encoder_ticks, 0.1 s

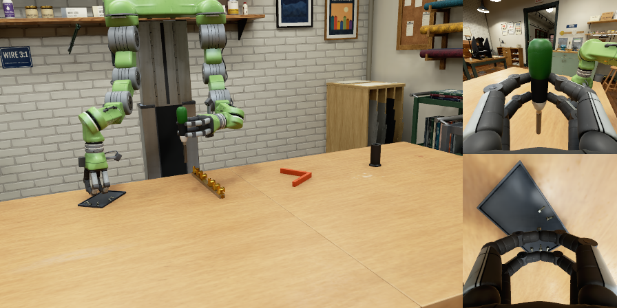R joints 22 10 38 45 32 -109 -3, 540 -399 789, 3 -7 -100, 96 27 1, 0, tips 18 -7 130, 18 6 130, -18 6 130, -18 -6 130. L joints -10 -4 39 55 107 -62 16, 611 -96 995, 46 -89 1, -89 -46 -1, 22, tips 19 18 145, 18 -19 145, -18 -20 145, -18 18 145. Torso joints 728. Base. Camera 1921 -415 1242, -91 34 -25, 36 93 -5
2298,2165,2475,2562,2411,803,2017,0,18,-7,130,18,6,130,-18,6,130,-18,-6,130,1938,2000,2495,2676,3269,1348,2226,22,19,18,145,18,-19,145,-18,-20,145,-18,18,145,728,0,0,2048

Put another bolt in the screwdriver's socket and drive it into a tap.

2308,2142,2506,2568,2482,787,2053,0,18,-2,127,18,-1,126,-18,-1,126,-18,2,126,1938,1999,2495,2677,3269,1348,2227,7,19,-13,128,17,25,118,-18,23,118,-18,-26,116,728,0,0,2048
